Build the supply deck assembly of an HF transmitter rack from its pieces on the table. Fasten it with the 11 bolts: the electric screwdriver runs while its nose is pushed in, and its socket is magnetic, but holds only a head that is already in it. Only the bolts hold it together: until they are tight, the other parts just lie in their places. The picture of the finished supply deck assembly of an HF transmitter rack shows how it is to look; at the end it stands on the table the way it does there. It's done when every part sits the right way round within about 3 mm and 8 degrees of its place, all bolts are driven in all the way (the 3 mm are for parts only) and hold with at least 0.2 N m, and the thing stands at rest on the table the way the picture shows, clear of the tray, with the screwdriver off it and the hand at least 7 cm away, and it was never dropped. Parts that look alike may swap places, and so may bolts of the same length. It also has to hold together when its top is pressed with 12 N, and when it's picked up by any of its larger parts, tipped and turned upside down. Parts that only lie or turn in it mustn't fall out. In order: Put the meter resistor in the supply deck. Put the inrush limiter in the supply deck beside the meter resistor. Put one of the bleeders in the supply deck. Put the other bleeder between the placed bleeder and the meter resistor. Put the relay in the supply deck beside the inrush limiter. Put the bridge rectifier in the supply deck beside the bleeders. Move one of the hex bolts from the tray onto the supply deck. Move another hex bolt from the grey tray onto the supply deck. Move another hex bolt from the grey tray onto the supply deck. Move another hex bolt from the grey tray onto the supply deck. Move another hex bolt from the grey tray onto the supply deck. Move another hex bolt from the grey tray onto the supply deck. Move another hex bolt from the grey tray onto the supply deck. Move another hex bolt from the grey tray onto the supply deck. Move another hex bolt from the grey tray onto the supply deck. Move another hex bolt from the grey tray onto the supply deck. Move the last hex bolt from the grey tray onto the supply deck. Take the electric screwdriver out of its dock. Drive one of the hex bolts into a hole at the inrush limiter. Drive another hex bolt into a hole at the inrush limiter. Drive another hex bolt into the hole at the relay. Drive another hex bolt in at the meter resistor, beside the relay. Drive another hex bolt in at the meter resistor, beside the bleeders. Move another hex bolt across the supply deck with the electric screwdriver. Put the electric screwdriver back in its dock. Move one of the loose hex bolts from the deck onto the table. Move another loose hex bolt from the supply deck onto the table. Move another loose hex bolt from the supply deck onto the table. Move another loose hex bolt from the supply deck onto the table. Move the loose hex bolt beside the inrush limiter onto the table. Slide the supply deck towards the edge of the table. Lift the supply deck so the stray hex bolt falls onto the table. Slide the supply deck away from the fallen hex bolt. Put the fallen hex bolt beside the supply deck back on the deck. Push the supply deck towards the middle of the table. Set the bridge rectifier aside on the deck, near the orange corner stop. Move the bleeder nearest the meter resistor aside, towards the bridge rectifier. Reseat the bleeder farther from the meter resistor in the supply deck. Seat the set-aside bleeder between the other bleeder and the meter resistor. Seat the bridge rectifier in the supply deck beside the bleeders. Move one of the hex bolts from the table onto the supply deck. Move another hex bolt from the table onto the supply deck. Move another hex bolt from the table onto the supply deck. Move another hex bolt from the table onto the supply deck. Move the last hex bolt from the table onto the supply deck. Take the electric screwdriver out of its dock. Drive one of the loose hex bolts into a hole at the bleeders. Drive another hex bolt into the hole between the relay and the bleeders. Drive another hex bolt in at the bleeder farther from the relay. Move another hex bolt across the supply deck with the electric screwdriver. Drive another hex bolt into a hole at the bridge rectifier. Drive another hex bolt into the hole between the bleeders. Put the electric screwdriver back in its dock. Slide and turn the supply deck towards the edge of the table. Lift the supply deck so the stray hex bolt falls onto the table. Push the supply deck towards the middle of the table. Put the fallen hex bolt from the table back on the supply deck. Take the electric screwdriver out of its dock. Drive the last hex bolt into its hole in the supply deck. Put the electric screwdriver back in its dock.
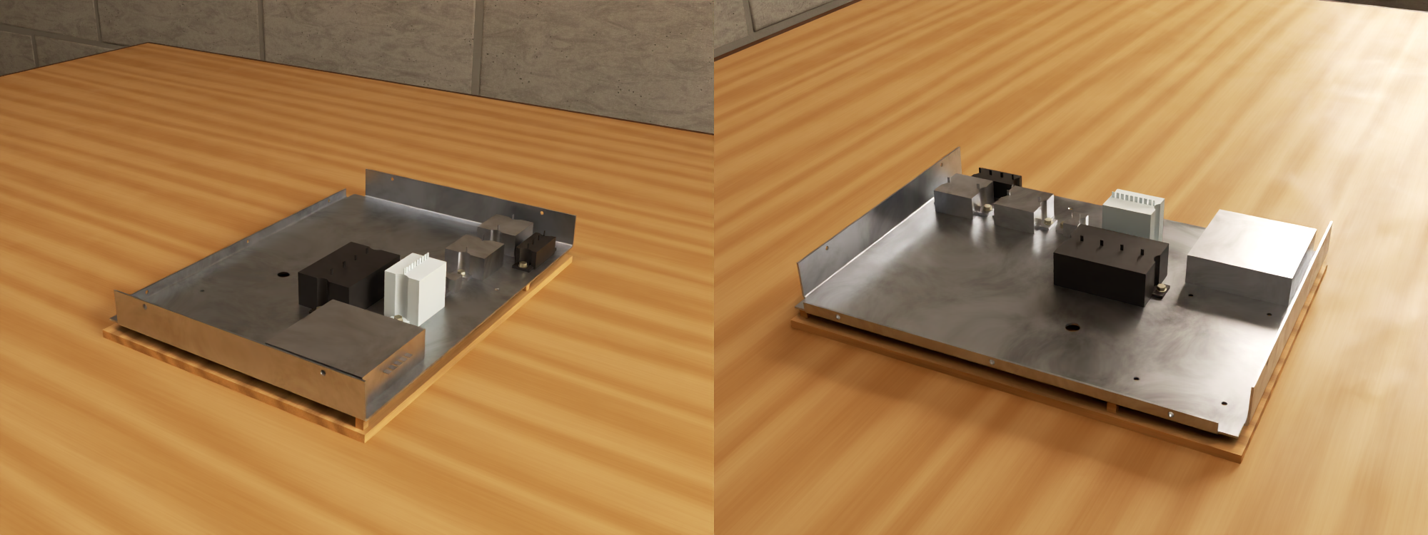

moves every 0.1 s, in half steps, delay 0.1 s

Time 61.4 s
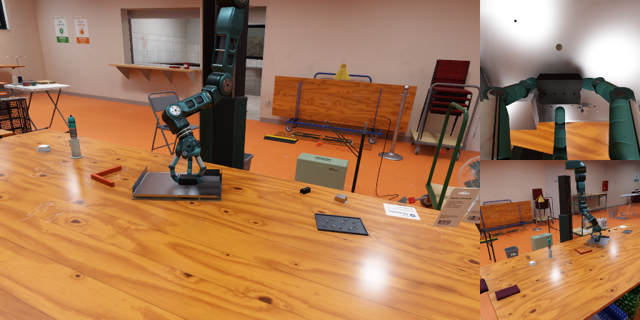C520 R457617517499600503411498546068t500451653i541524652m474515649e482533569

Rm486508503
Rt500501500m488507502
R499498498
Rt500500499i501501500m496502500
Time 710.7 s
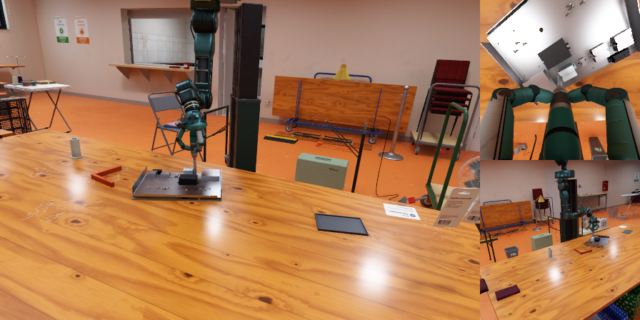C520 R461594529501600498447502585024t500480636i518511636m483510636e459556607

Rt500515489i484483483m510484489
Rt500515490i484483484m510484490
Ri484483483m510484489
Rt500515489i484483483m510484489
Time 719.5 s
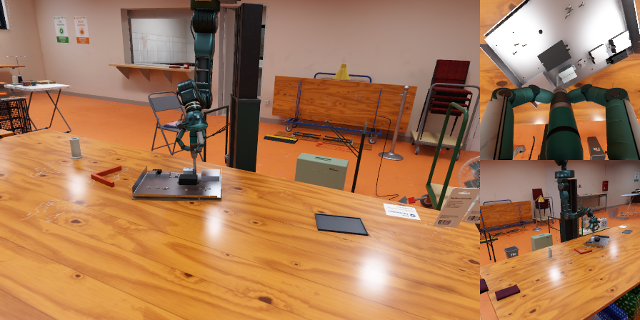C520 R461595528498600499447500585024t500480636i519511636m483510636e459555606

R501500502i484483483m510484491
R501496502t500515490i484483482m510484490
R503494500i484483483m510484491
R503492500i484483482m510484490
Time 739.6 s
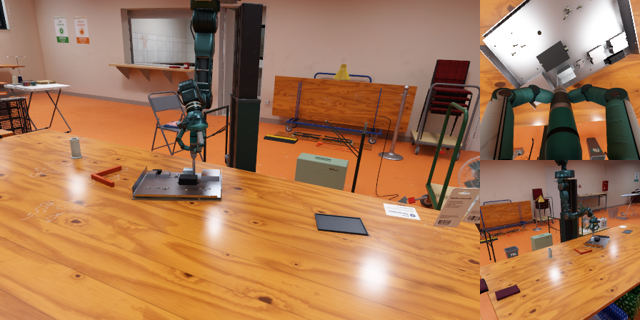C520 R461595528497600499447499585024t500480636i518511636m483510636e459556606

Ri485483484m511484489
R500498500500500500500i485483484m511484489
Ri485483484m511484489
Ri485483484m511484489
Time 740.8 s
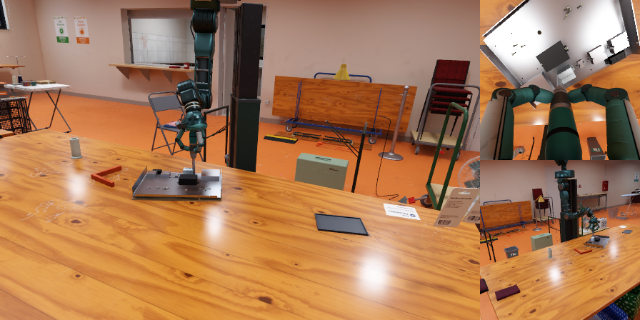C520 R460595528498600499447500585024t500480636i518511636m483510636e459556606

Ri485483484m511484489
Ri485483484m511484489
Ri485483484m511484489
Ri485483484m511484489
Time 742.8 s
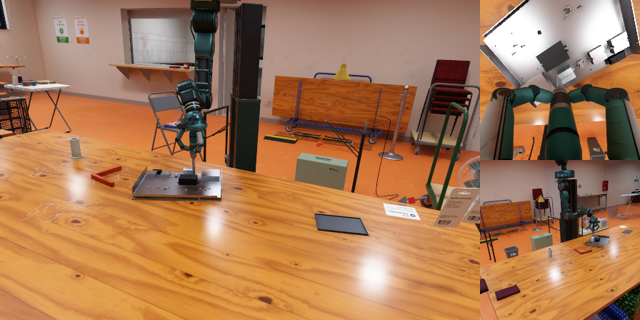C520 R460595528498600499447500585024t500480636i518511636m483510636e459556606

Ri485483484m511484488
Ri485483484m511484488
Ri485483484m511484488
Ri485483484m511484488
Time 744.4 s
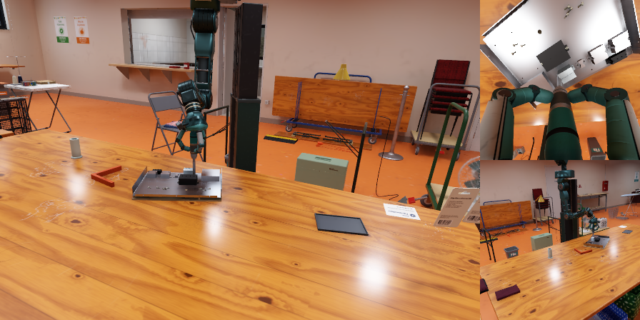C520 R461595528498600499447500585024t500480636i518511636m483510636e459556607

R500500497i485483484m511484488
R504500502t500515489i485483484m511484488
R503498503i485483485m511484488
R497498503t500515490i485483485m511484489
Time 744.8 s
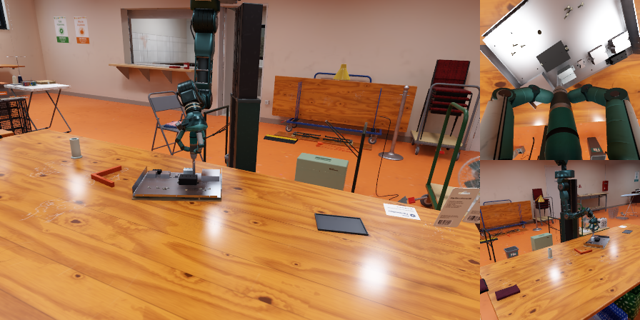C520 R461596528498600499447500585024t500480636i518511636m483510636e459556607

R497500500i485483485m511484488
R499500496i485483485m511484488
R500500497t500514490i485483485m511484488
R500502500t500515490i485483485m511484489
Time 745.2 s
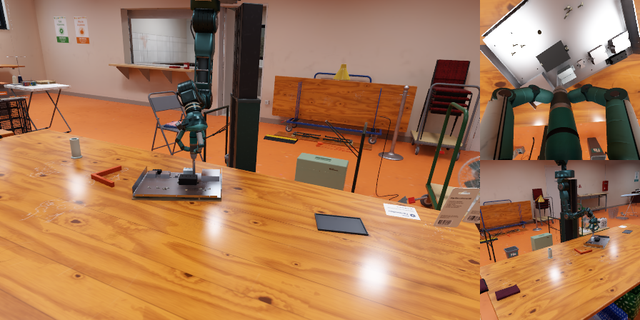C520 R461596528498600499447500585024t500480636i518511636m483510636e459556606

R501504502t500515489i485483485m511484488
R501506502i485483485m511484489
R500508503t500515490i485483485m511484488
R500508503i485483485m511484488
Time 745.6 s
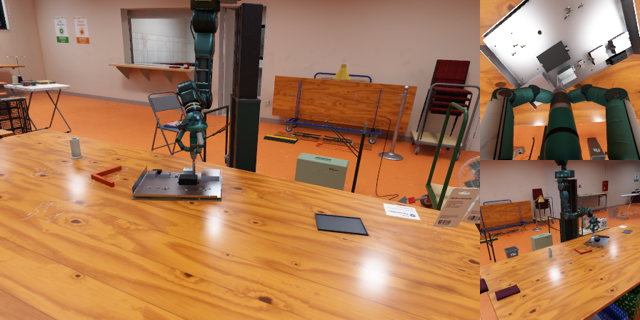C520 R461596528498600499447500585024t500480636i519511636m483510636e459556606

R498508501t500514490i485483485m511484488
R498508501i485483485m511484488
R499508498i485483485m511484488
Ri485483485m511484488
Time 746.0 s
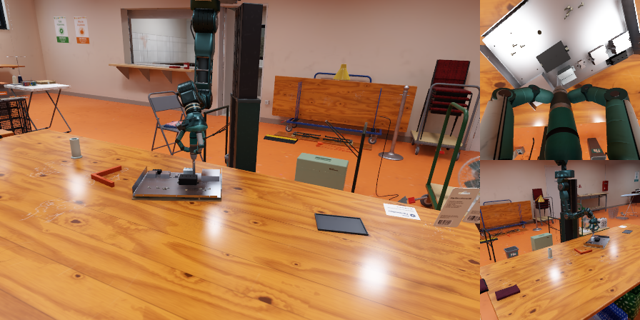C520 R461596528498600498447500585024t500480636i519511636m483510636e459556607

Ri485483485m511484488
R501506502t500515490i485483485m511484489
R503506503i485483485m511484489
R501506504t500514490i485483485m511484488
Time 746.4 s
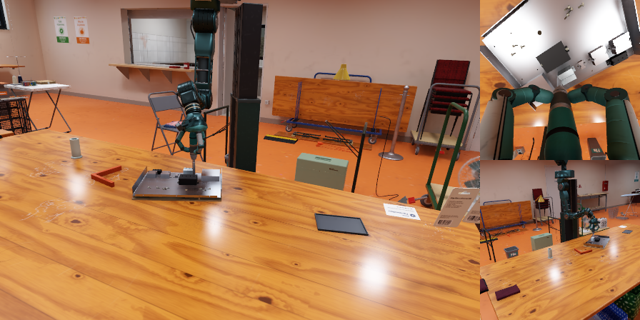C520 R461596527498600499447500585024t500480636i519511635m483510636e459556606

Rt500514491i485483486m511484489
R500508503i485483486m511484489
Ri485483485m511484488
R500510500t500514490i485483485m511484488
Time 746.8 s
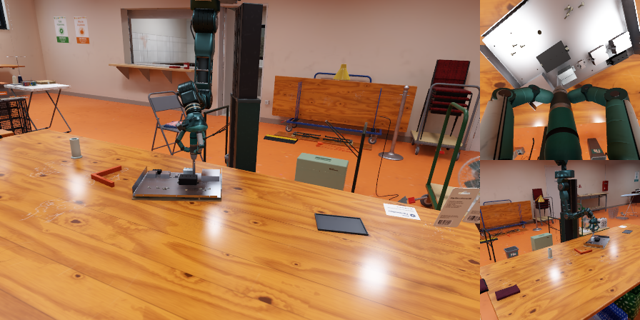C520 R461596528497600498447500585024t500480636i519511635m483510636e459556607

Ri485483485m511484488
Ri485483485m511484488
Ri485483485m511484489
Ri485483486m511484489
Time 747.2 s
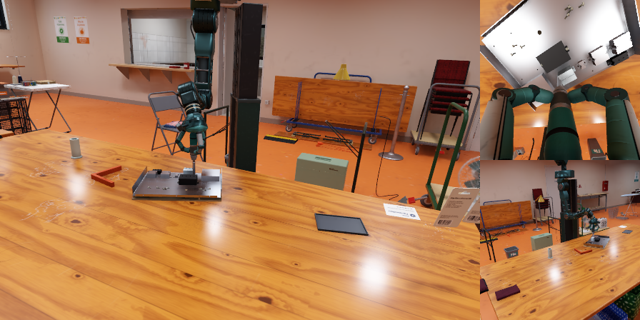C520 R461597527497600498447500585024t500480636i519511635m483510635e459556607

Ri485483485m511484488
Rt500515490i485483485m511484489
R500504500i485483485m511484488
R500502500t500514491i485483486m511484489
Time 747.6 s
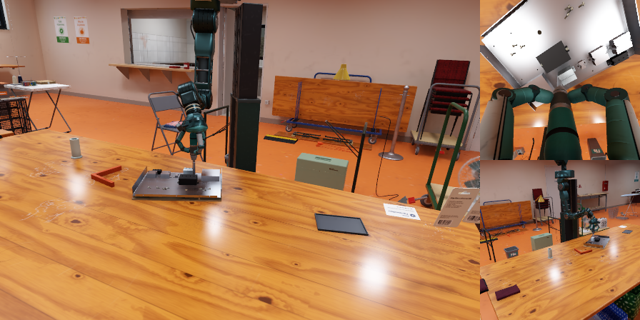C520 R461597527497600499447500585024t500480636i519511635m483510636e459556607

R500500500i485483486m511484489
R500500500t500515490i485483485m511484489
R500500500i485483486m511484489
Ri485483486m511484489
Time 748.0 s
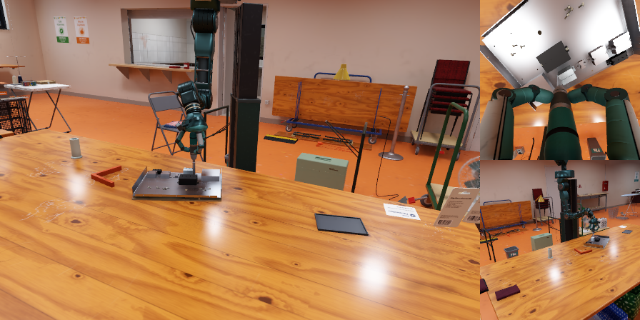C520 R461596527497600499447500585024t500480636i519511636m483510636e459556606

Ri485483486m511484489
Ri485483485m511484488
Ri485483485m511484488
Ri485483485m511484488
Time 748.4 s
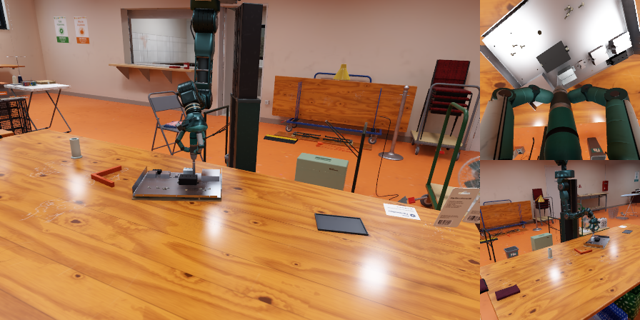C520 R461596527497600499447500585024t500480636i518511636m483510636e459556606

Ri485483486m511484489
Ri485483486m511484489
Ri485483485m511484488
Ri485483485m511484488
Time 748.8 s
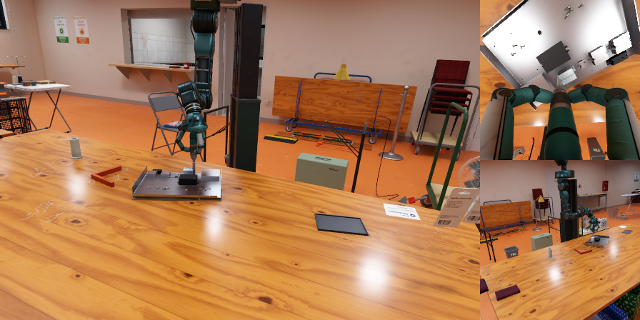C520 R461596527497600499447500585024t500480636i519511636m483510636e459556606

Ri485483486m511484489
Ri485483486m511484489
Ri485483485m511484488
Ri485483485m511484488
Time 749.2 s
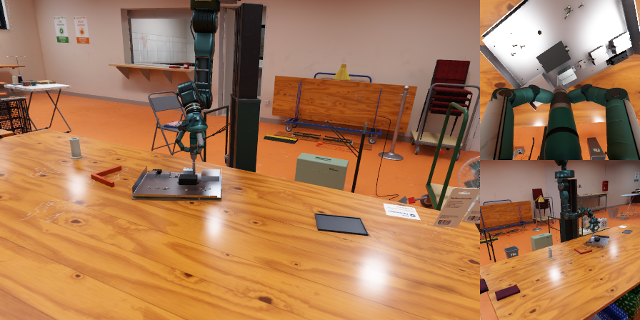C520 R461596527497600499447500585024t500480636i519511636m483510636e459556606

Ri485483486m511484489
Ri485483486m511484489
Ri485483485m511484488
Ri485483485m511484488
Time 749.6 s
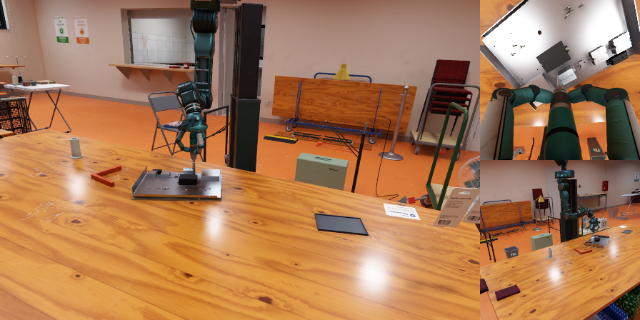C520 R461596527497600499447500585024t500480636i519511636m483510636e459556606

Ri485483486m511484489
Ri485483486m511484489
Ri485483485m511484488
Ri485483485m511484488
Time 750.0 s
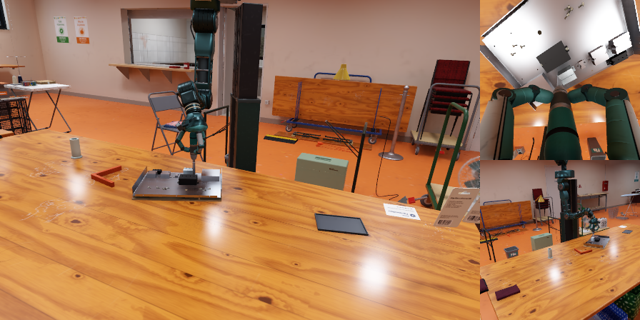C520 R461596527497600499447500585024t500480636i519511636m483510636e459556606

Ri485483486m511484489
Ri485483486m511484489
Ri485483485m511484488
Ri485483485m511484488
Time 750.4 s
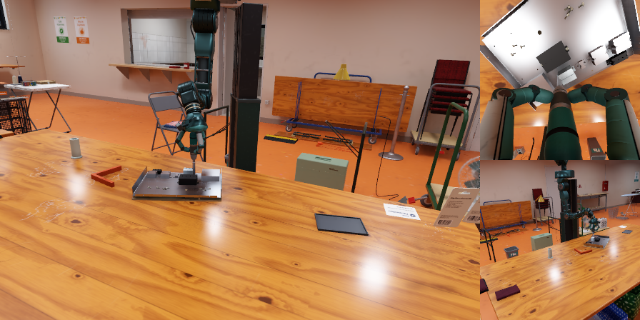C520 R461596527497600499447500585024t500480636i519511636m483510636e459556606

Ri485483486m511484489
Ri485483486m511484489
Ri485483485m511484488
Ri485483485m511484488
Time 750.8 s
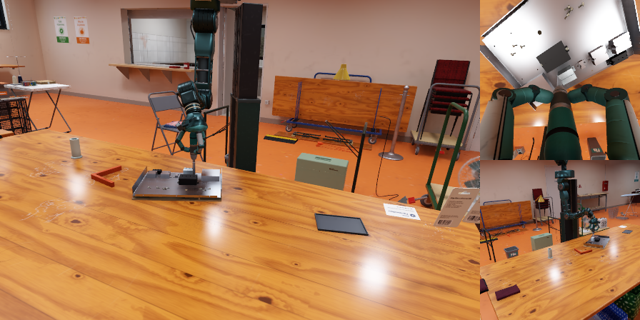C520 R461596527497600499447500585024t500480636i518511636m483510636e459556606

Ri485483486m511484489
Ri485483486m511484489
Ri485483486m511484489
Ri485483485m511484488
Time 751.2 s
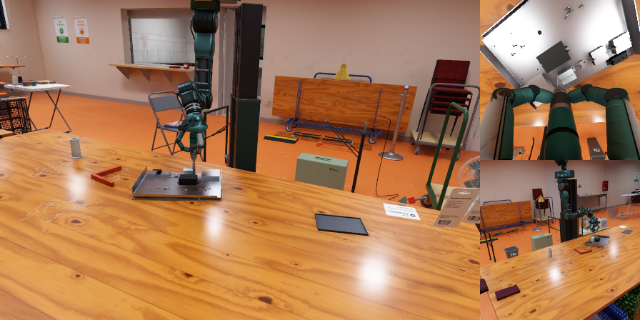C520 R461596527497600499447500585024t500480636i519511636m483510636e459556606

Ri485483485m511484488
Ri485483486m511484489
Ri485483486m511484489
Ri485483486m511484489
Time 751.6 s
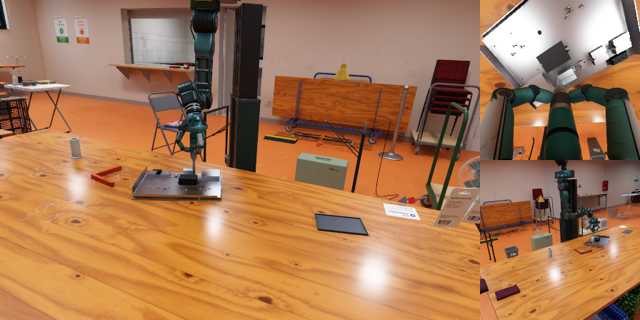C520 R461596527497600499447500585024t500480636i519511636m483510636e459556606

Ri485483485m511484488
Ri485483485m511484488
Ri485483486m511484489
Ri485483486m511484489
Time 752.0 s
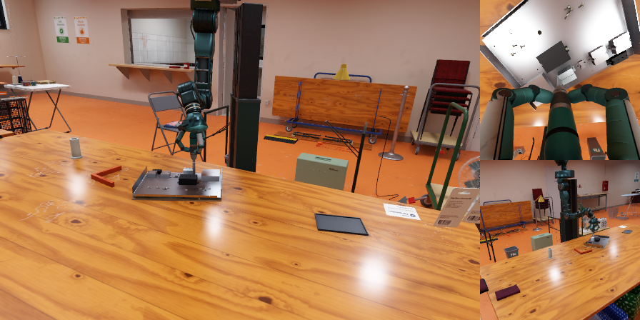C520 R461596527497600499447500585024t500480636i519511636m483510636e459556606

Ri485483486m511484489
Ri485483485m511484488
Ri485483485m511484488
Ri486483486m511484489
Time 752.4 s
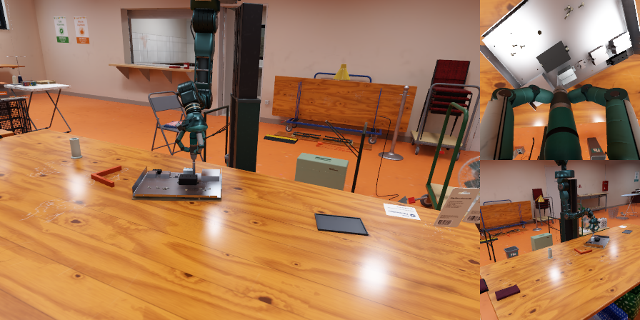C520 R461596527497600499447500585024t500480636i519511636m483510636e459556606

Ri486483486m511484489
Ri486483486m511484489
Rt500515489i486483485m511484488
Ri486483485m511484488
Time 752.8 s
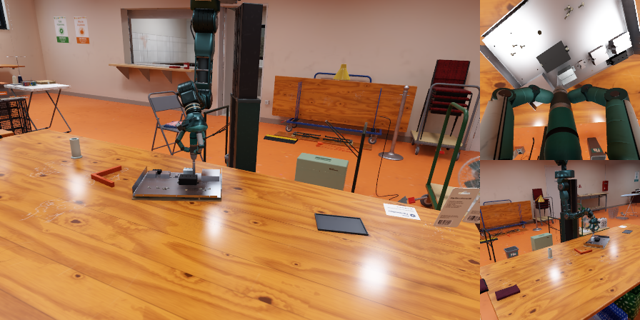C520 R461596527497600499447500585024t500480636i519511636m483510636e459556606

Ri486483486m511484489
Ri486483486m511484489
Ri486483486m511484489
Ri486483486m511484488
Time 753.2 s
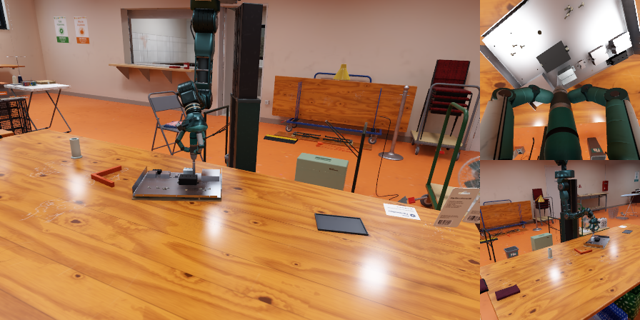C520 R461596527497600499447500585024t500480636i519511636m483510636e459556606

Ri486483486m511484488
Ri486483486m511484489
Ri486483486m511484489
Ri486483486m511484488
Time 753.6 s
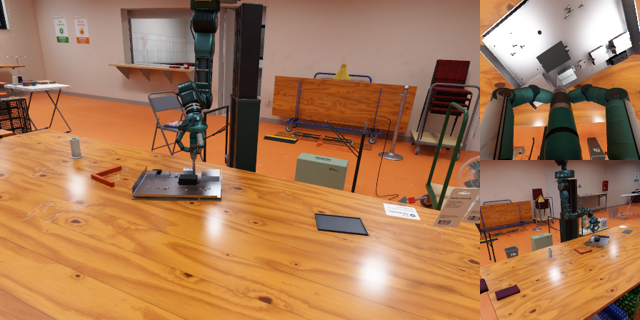C520 R461596527497600499447500585024t500480636i519511636m483510636e459556606

Ri486483486m511484488
Ri486483486m511484488
Ri486483486m511484488
Ri486483486m511484488
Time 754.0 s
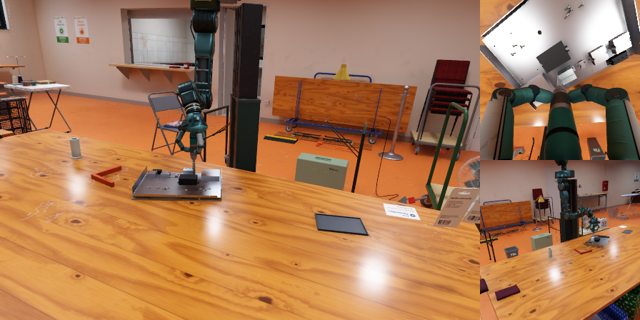C520 R461596527497600499447500585024t500480636i519511636m483510636e459556606

Ri486483486m511484488
Ri486483486m511484488
Ri486483486m511484488
Ri486483486m511484488
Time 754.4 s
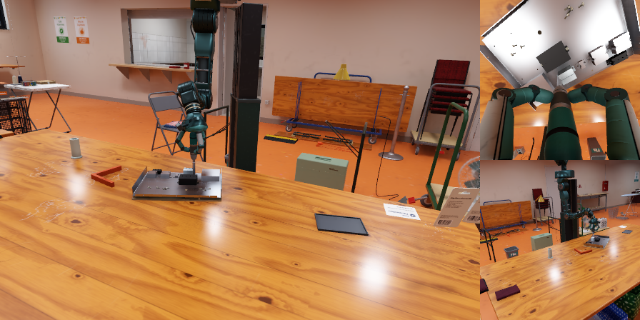C520 R461596527497600499447500585024t500480636i519511636m483510636e459556606

Ri486483486m511484488
Ri486483486m511484488
Ri486483486m511484488
Ri486483486m511484488
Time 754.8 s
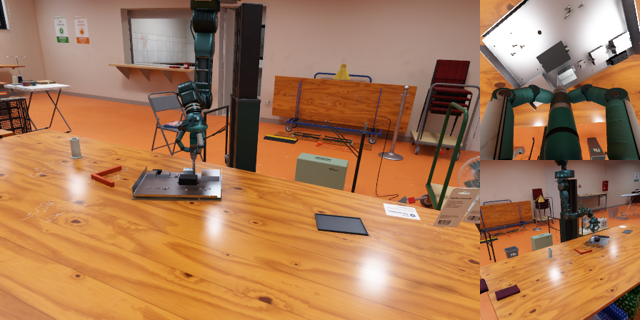C520 R461596527497600499447500585024t500480636i519511636m483510636e459556606

Ri486483486m511484488
Ri486483486m511484488
Ri486483486m511484488
Ri486483486m511484488
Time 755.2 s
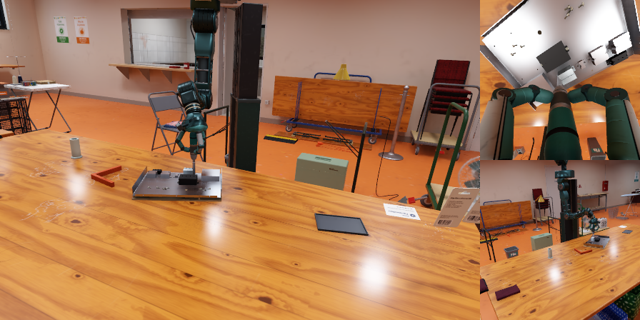C520 R461596527497600499447500585024t500480636i519511636m483510636e459556606

Ri486483486m511484488
Ri486483486m511484488
Ri486483486m511484488
Ri486483486m511484488
